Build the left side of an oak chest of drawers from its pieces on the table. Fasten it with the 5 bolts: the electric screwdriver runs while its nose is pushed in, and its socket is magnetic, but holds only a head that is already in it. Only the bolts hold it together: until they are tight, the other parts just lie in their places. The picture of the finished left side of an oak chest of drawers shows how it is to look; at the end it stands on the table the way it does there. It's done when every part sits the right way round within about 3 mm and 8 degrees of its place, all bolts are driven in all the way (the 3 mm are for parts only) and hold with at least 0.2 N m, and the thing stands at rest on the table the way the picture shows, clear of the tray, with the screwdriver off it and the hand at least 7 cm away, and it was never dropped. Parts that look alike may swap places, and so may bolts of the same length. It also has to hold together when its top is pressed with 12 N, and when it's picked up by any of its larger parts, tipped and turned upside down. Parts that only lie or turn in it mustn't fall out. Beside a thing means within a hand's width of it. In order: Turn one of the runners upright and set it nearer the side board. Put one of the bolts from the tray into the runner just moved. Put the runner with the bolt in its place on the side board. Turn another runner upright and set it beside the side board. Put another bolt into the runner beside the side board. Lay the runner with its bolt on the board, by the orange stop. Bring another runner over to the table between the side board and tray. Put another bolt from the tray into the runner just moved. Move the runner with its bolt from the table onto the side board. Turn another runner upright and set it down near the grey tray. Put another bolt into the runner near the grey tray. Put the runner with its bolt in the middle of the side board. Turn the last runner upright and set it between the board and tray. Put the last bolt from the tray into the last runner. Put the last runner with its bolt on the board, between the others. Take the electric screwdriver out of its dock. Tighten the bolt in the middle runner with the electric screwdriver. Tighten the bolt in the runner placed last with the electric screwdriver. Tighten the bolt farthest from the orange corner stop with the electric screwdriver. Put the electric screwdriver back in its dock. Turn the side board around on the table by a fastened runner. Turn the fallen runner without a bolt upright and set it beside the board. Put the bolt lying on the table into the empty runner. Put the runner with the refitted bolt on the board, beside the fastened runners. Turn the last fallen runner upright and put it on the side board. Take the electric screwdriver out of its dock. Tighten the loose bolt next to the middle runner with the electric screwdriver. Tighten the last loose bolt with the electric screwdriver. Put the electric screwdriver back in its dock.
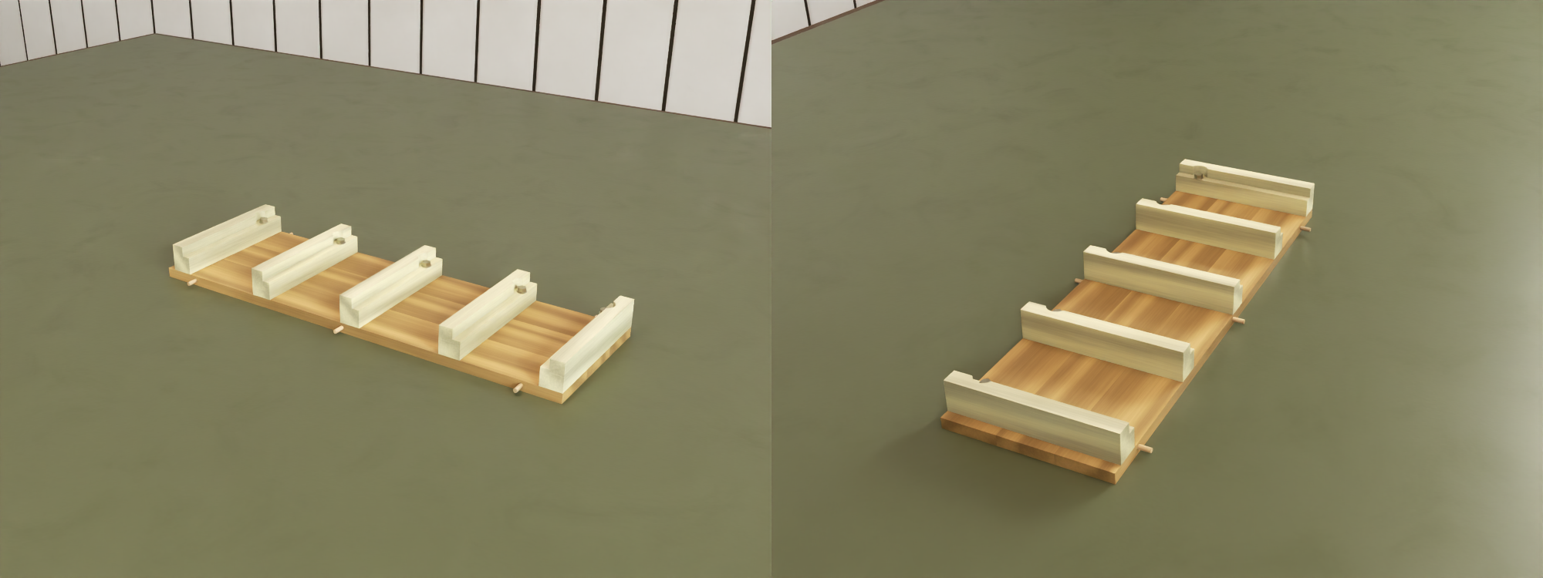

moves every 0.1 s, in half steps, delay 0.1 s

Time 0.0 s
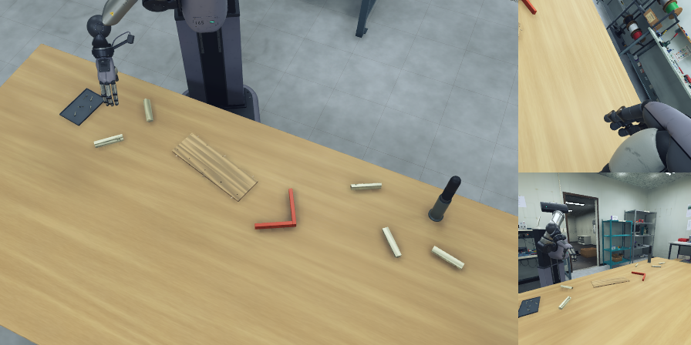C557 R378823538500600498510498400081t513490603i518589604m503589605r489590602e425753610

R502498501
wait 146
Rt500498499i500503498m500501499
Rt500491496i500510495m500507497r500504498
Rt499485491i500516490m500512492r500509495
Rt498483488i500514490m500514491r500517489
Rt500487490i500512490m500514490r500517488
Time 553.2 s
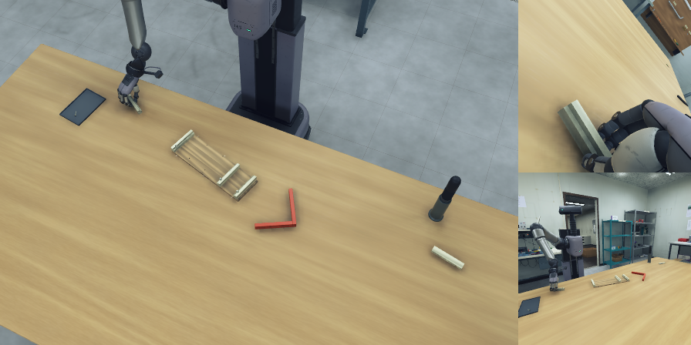C557 R375883578499600499432498427011t513528604i518552605m503550605r490547602e392776635

R504460498500496500500t499510497
R512454491500488500500
R526454479500476500500
R540460467502466501500
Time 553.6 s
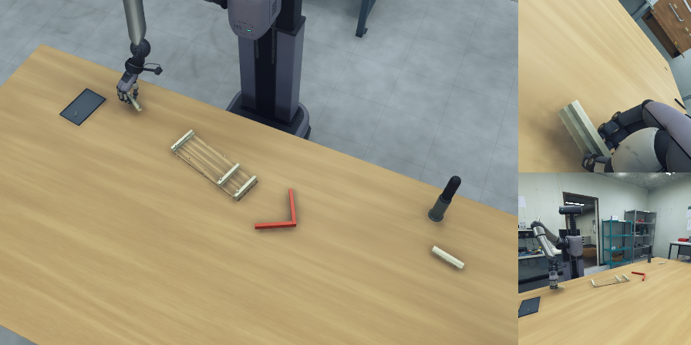C557 R376876576499600499436498423011t513528604i518552605m503550605r490547602e395770635

R550466457502460501500
R554474451500460500500
R556480449500460500500
R557484448500462500500
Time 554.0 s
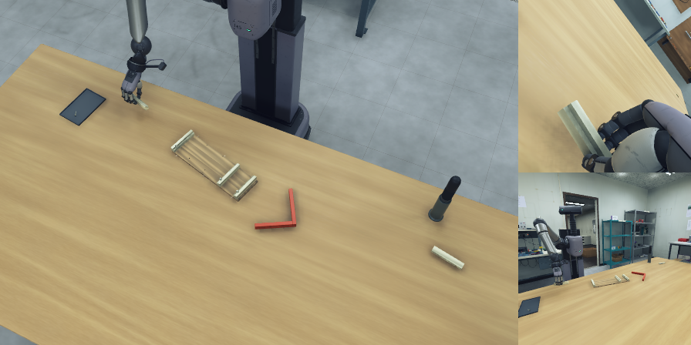C557 R383872570499600499452499412011t513528604i518552605m503550605r490547602e399767632

R560486447500462500500
R562488447500462500500
R562490447500464500500
R561490448498464499500
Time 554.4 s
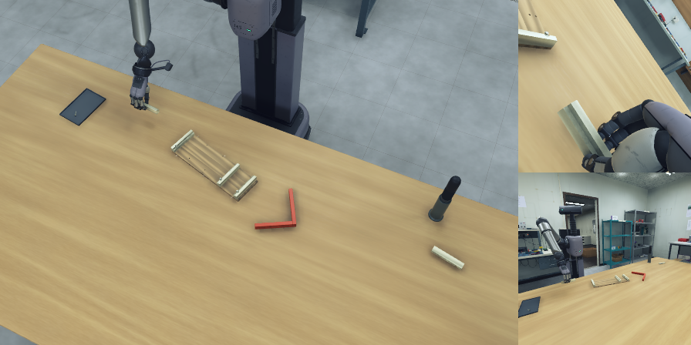C557 R393870560499600499475499403011t513528604i518552605m503550605r490547602e402766626

R561492448498464499500
R560492447500464500500
R558492446500464500500
R558494446500466500500
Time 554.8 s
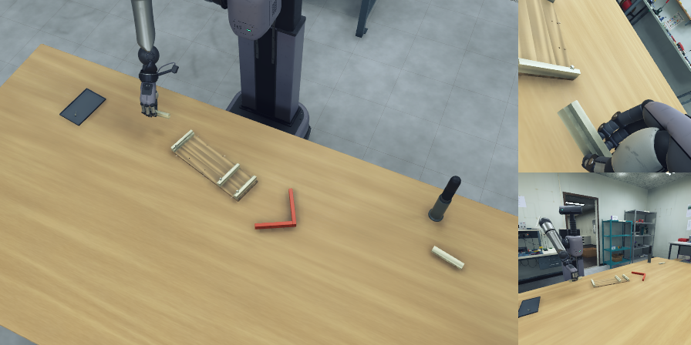C557 R403869551499600499495499400011t513528604i518552605m503550605r490547602e405767621

R558494449500466500500i499494498
R558496449500466500500
R558498449498464499500m501496498
R561500448498464499500r500498499
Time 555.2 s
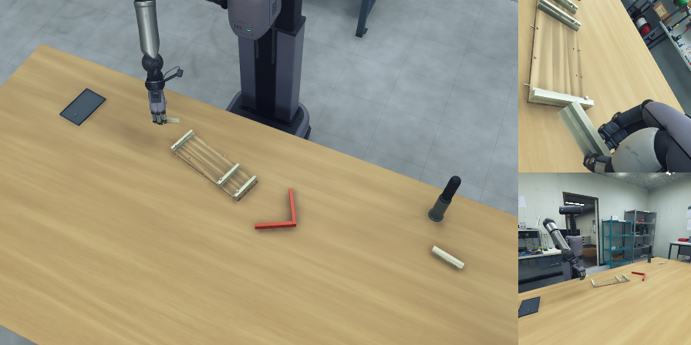C557 R411868543500600499512499401008t512529604i517551605m503549605r490547602e408769614

R561500448498466499500m500497499
R560500447500466500500
R560500447500466500500
R560502447500464500500e528526453
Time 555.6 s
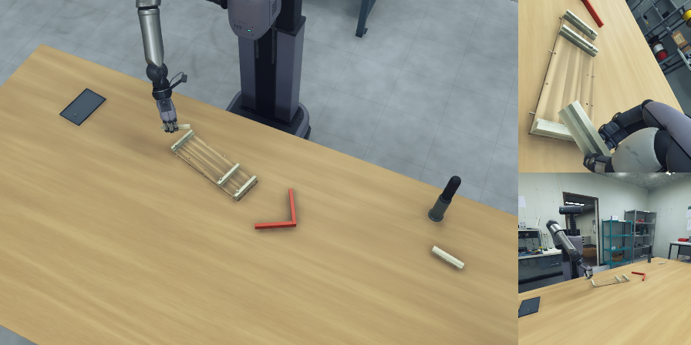C557 R420869534500600499531499405008t512529604i517551605m503549605r490546602e411773607

R560502447500464500500
R560502447500464500500r500499500
R561504448498464499500
R561506448498464499500
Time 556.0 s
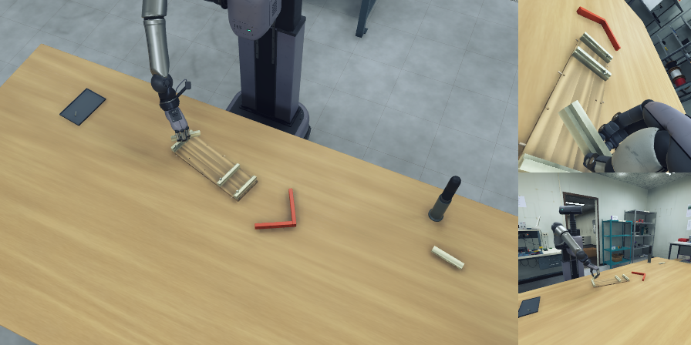C557 R430869525501600499550499413008t512529604i517551605m503549605r490546602e416777600

R560508450498464499500r500498499
R560510450499464502500
R560512450499462502500
R557516450499464502500
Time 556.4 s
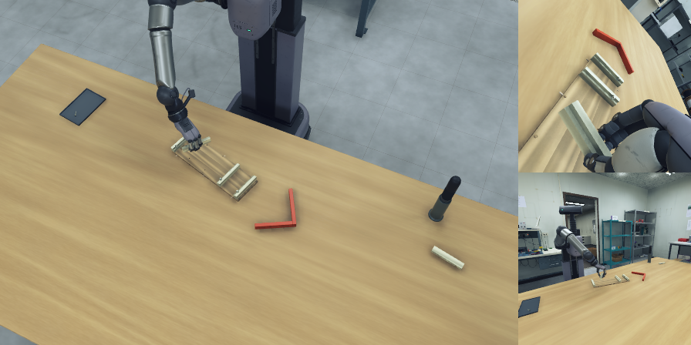C557 R439871516501600499567499425008t512529604i517551605m503549605r489546602e421785592

R552520454498464499500
R546522462498468499500
R540524470498470499500
R531526478500474500500
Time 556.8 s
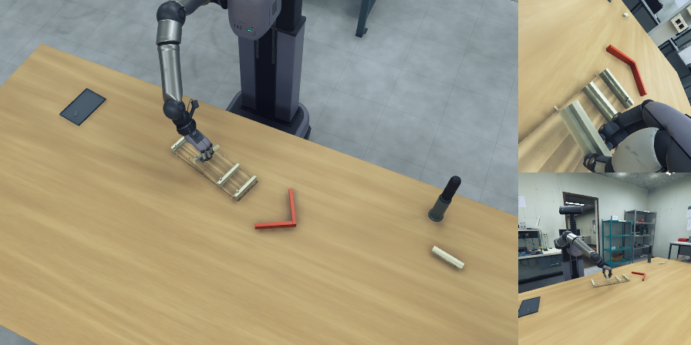C557 R448874508501600499580498440008t512529604i517551605m503549605r489546602e426796586

R524526485499478502500
R516520492499486502500
hold
hold
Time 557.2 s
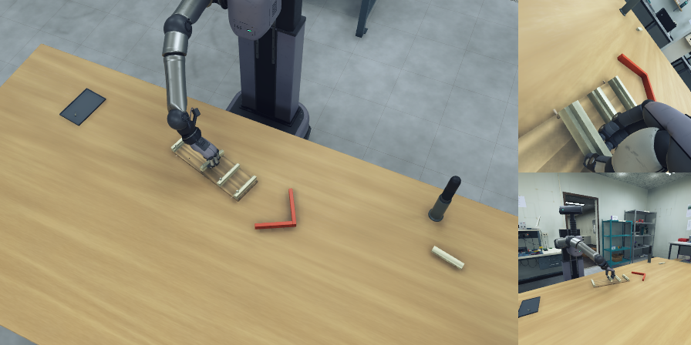C557 R451878506501600499586498450008t512529604i517551605m503549605r489546602e429803584

hold
hold
hold
hold
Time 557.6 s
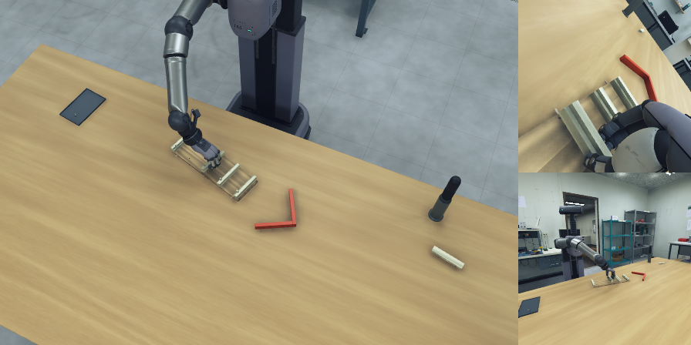C557 R452878506501600498587498450008t512529604i517551605m503549605r489546602e429803584

hold
hold
hold
hold
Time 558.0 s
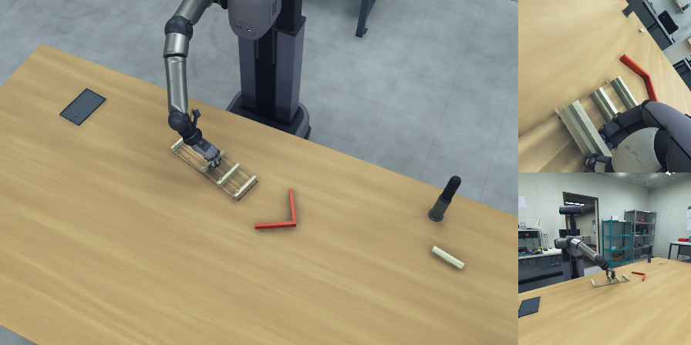C557 R452878506501600498587498450008t512529604i517551605m503549605r489546602e429803584

hold
hold
hold
hold
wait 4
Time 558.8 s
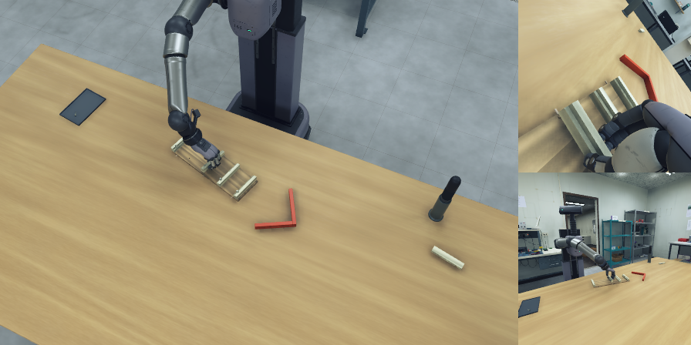C557 R452878506501600498587498450008t512529604i517551605m503549605r489546602e429803584

hold
hold
R500500500501496498500
R497500500501492496500
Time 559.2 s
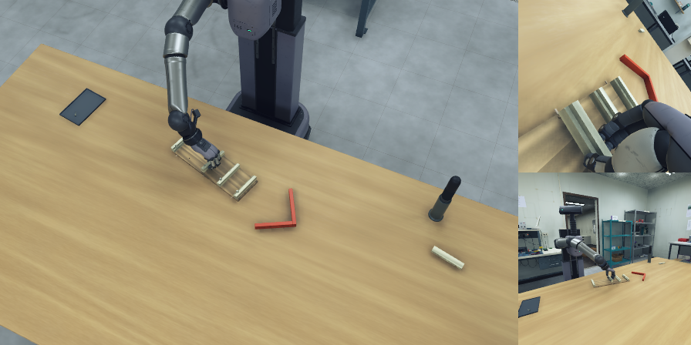C557 R452878506501600498587498450008t512529604i517551605m503549605r489546602e429804584

R496500502501492496500
hold
R500498503501498498500
hold
